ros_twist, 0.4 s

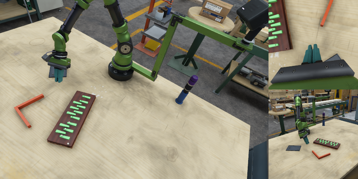R 333 -178 822, 39 15 -91, 37 -93 0, 6. Camera 654 378 1460, -62 -24 -74, -53 83 18

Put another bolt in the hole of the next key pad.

twist: {linear: {x: 0.096, y: 0.166, z: 0.006}, angular: {x: 0.46, y: -0.61, z: 1.09}}
gripper: {position: 0.000}
